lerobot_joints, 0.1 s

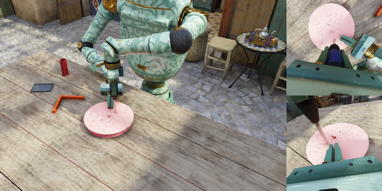R joints 33 33 -80 113 -20 -52 -93, 426 1 51, 76 53 -37, 57 -82 0, 6. L joints 107 19 -108 103 120 -87 62, 440 44 175, 1 0 -100, -73 -69 -1, 37. Torso joints 307. Base. Camera 1137 678 836, -67 -45 -60, -57 82 1
{"right_j1.pos": 32.9, "right_j2.pos": 32.5, "right_j3.pos": -79.9, "right_j4.pos": 112.9, "right_j5.pos": -20.0, "right_j6.pos": -52.0, "right_j7.pos": -92.6, "right_grip.pos": 5, "left_j1.pos": 107.0, "left_j2.pos": 18.7, "left_j3.pos": -108.1, "left_j4.pos": 103.2, "left_j5.pos": 120.2, "left_j6.pos": -87.2, "left_j7.pos": 61.6, "left_grip.pos": 33, "t1.pos": 307.5, "forward.pos": 0.0, "left.pos": 0.0, "turn_left.pos": 0.0}

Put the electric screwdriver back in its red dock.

{"right_j1.pos": 32.9, "right_j2.pos": 32.4, "right_j3.pos": -79.9, "right_j4.pos": 112.5, "right_j5.pos": -20.3, "right_j6.pos": -51.6, "right_j7.pos": -92.4, "right_grip.pos": 7, "left_j1.pos": 107.0, "left_j2.pos": 19.0, "left_j3.pos": -108.1, "left_j4.pos": 103.5, "left_j5.pos": 120.0, "left_j6.pos": -87.0, "left_j7.pos": 61.6, "left_grip.pos": 0, "t1.pos": 307.2, "forward.pos": 0.0, "left.pos": 0.0, "turn_left.pos": 0.0}
